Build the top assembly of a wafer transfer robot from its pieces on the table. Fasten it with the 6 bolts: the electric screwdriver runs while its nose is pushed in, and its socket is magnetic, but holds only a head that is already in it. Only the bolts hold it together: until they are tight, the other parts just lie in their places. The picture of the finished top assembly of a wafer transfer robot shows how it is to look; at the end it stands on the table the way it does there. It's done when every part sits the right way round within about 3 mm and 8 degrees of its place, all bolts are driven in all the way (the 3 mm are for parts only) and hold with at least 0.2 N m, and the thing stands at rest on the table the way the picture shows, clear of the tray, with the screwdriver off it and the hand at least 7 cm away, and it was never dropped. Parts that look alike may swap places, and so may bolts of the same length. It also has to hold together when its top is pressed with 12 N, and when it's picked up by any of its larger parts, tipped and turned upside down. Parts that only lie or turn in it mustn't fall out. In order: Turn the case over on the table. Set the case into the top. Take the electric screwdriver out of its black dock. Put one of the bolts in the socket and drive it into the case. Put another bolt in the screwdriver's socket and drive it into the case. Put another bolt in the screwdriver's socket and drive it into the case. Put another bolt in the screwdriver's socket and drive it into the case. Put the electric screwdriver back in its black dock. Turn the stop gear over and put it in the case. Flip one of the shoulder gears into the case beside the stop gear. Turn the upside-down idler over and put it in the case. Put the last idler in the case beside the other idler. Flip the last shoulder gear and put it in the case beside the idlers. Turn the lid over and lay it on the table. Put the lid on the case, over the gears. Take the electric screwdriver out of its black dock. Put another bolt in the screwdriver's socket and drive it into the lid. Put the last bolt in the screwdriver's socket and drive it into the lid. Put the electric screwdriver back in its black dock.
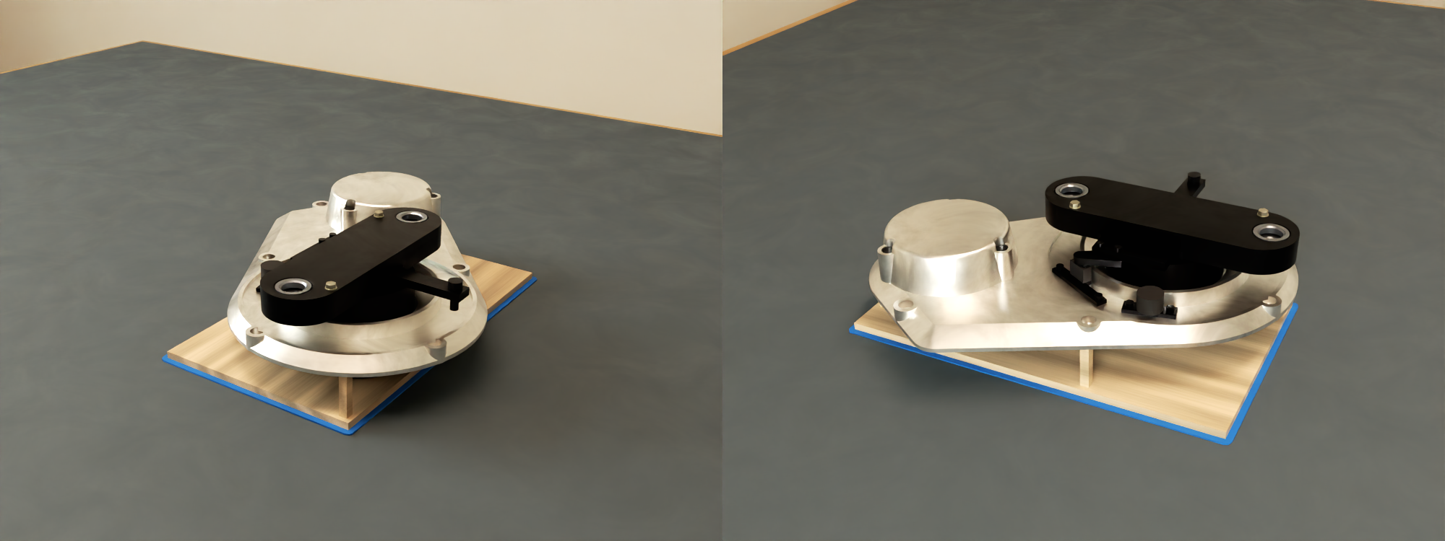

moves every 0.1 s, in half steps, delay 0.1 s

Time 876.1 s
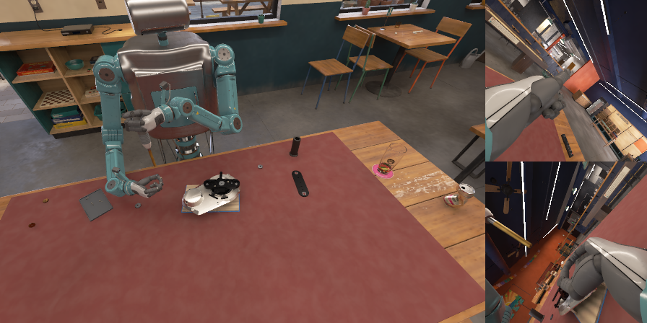C545 R421676400584478549550498413000t519541606i519553607m507545562e346670462 L404605397402493480479502598000t565405579i521464570m505466567e487657467

R500500498500464500500 L502552498e512516523
R500500498498468502500 L502544500
R502500498498476502500 L500532500
R500500500500484500500 L500522500
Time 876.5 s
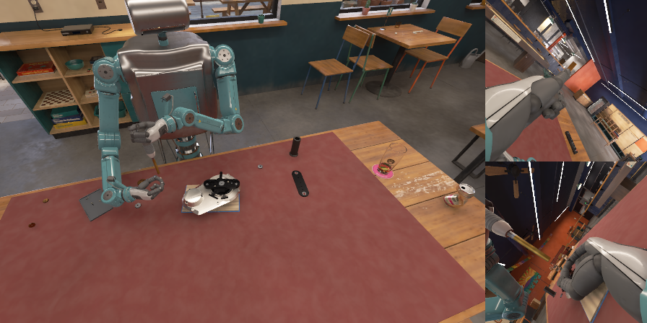C545 R420676400569478569570497429000t519541606i519553607m507545562e349666448 L404616397402494479479501598000t565405579i521464570m505466567e489661473

R500500502500490500500 L500510500
hold
hold
R500498500t499505497
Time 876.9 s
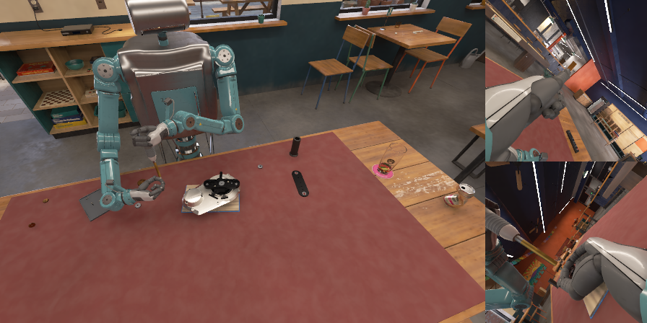C545 R420676400563478574576497435000t519541606i519553607m507545562e351664444 L404619397402494479479501598000t565405579i521464570m505466567e489662474

hold
hold
hold
hold
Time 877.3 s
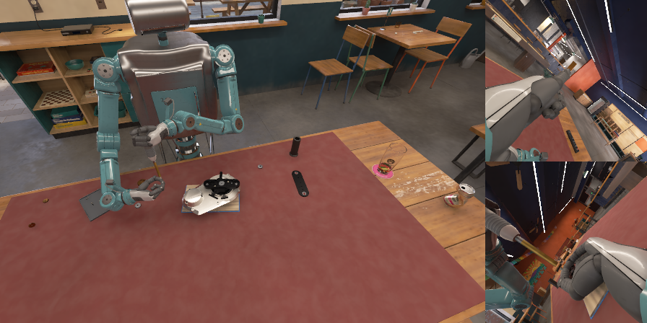C545 R420675400563478574576497435000t518541606i519553607m507545562e351664444 L404619397402494479479501598000t565405579i521464570m505466567e489662474

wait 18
Ri501496498
hold
hold
hold
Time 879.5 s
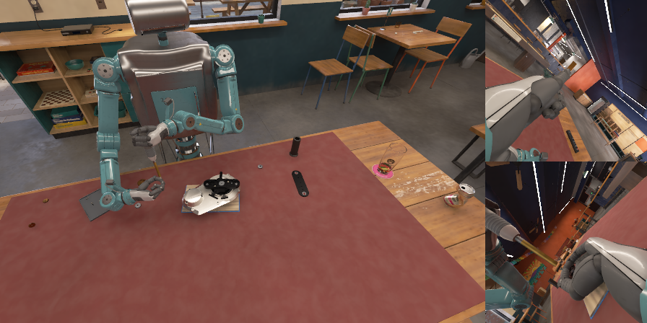C545 R420675400563478574576497435000t518541606i519553607m507545562e351664444 L404619397402494479479501598000t565405579i521464570m505466567e489662474

hold
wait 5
Rt501505497
hold
hold
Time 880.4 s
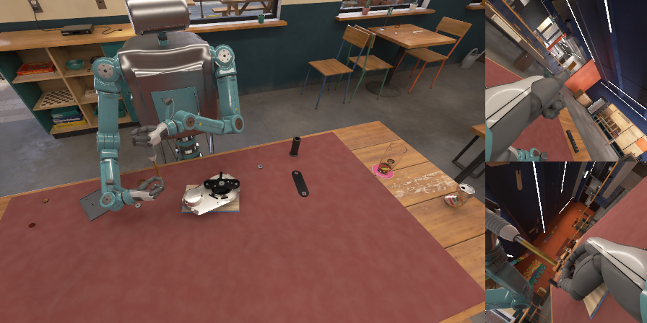C545 R420675400563478574576497435000t518541606i519553607m507545562e351664444 L404619397402494479479501598000t565405579i521464570m505466567e489662474

hold
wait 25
R500500500500502500500
R500498500500508500500
R500494500500512500500
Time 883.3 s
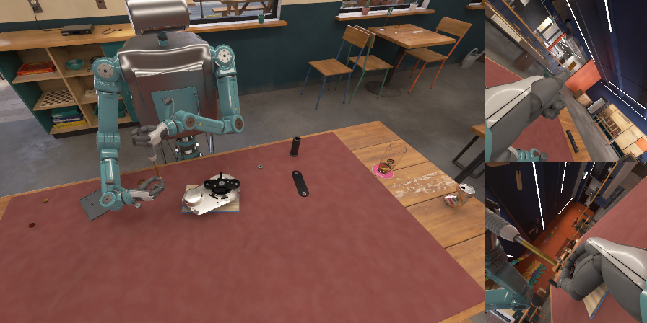C545 R420675400564478573575497434000t518541606i519553607m507545562e351664444 L404619397402494479479501598000t565405579i521464570m505466567e489662474

R498492500500512500500
R498490500500508500500
hold
hold
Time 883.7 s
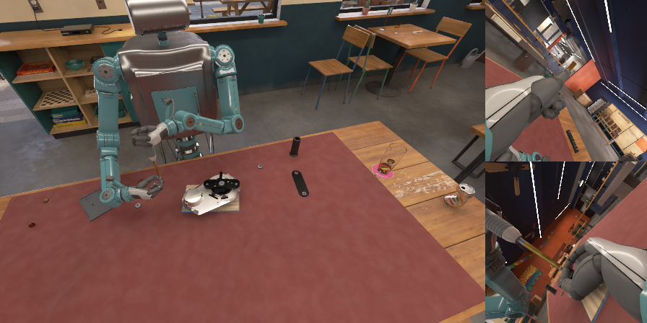C545 R420674400569478569570497429000t518541606i519553607m507545562e349666448 L404619397402494479479501598000t565405579i521464570m505466567e489662474

hold
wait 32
Rt502505497
hold
hold
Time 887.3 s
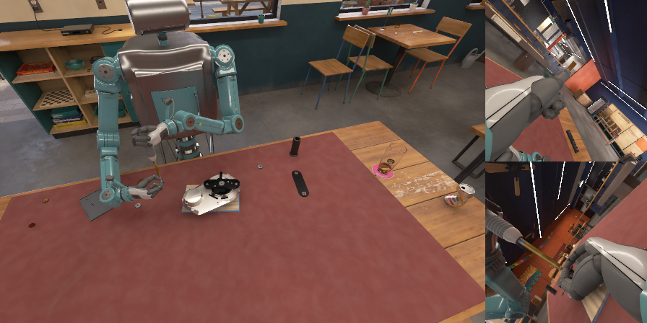C545 R420674400569478569570497429000t518541606i519553607m507545562e348666449 L404619397402494479479501598000t565405579i521464570m505466567e489662474

hold
hold
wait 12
Rt500505497
hold
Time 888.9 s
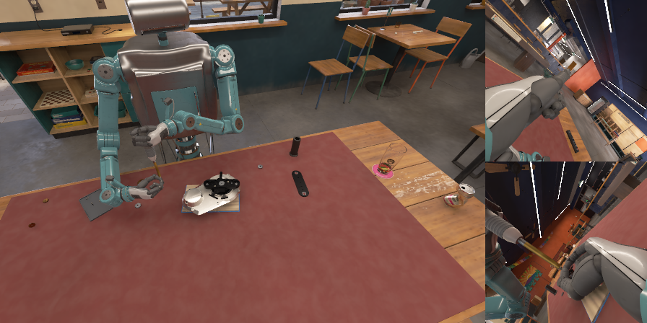C545 R420674400569478569570497429000t519541606i519553607m507545562e348666449 L404619397402494479479501598000t565405579i521464570m505466567e489662474

hold
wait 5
R500498498
hold
R500496498
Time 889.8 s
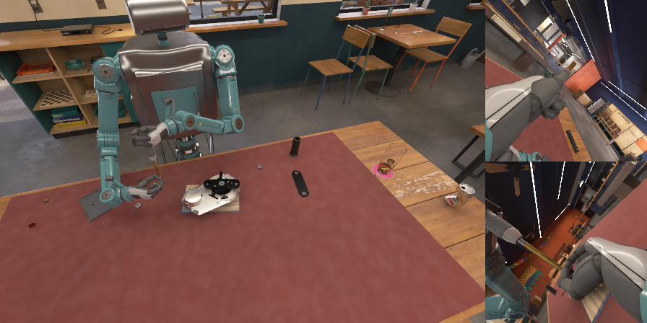C545 R420673400569478569570497429000t519541606i519553607m507545562e348666449 L404619397402494479479501598000t565405579i521464570m505466567e489662474

R500496500
R500494500
hold
hold
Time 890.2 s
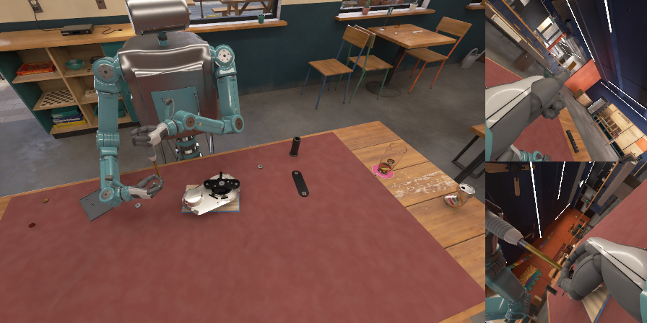C545 R420672400569478569570497429000t519541606i519553607m507545562e348666449 L404619397402494479479501598000t565405579i521464570m505466567e489662474

hold
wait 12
R502504500
R502506500
R500508502
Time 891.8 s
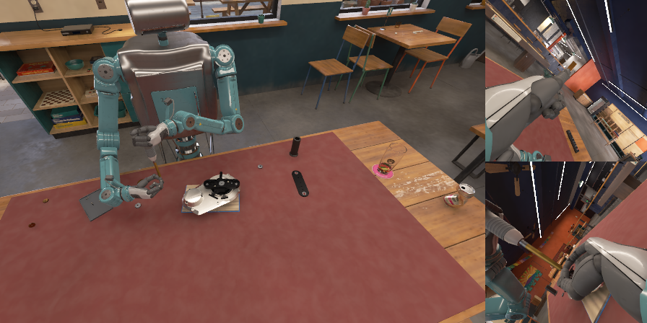C545 R420673400569478569570497429000t519541606i519553607m507545562e348666449 L404619397402494479479501598000t565405579i521464570m505466567e489662474

hold
R500504500
hold
R500502500
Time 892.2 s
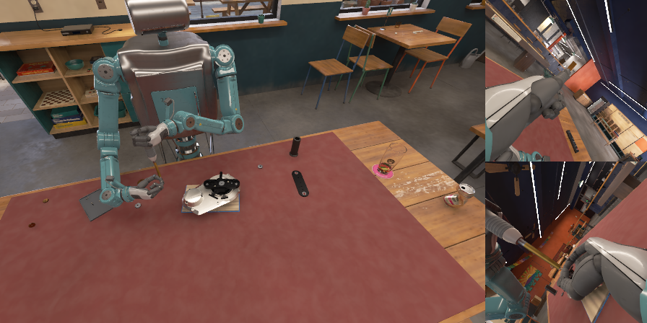C545 R420674400569478569570497429000t519541606i519553608m507545562e349666448 L404619397402493479479501598000t565405579i521464570m505466567e489662474

hold
hold
hold
hold
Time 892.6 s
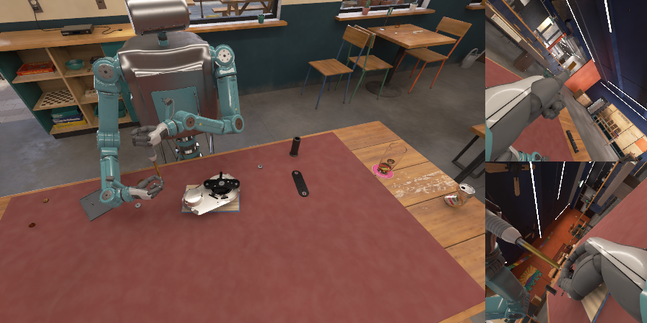C545 R420674400569478569570497429000t519541606i519553607m507545562e349666448 L404619397402494479479501598000t565405579i521464570m505466567e489662474

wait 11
Rt501505496
hold
hold
hold
Rt501505497
hold
hold
hold
hold
hold
hold
hold
hold
hold
hold
Ri500497499
hold
hold
hold
